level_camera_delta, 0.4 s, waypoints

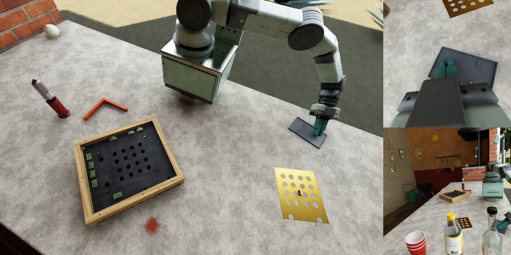R 603 622 397, -20 62 -76, -97 0 25, 6. Camera 644, 5 84 54, 100 -6 0

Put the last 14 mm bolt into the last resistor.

R478461488505498508494
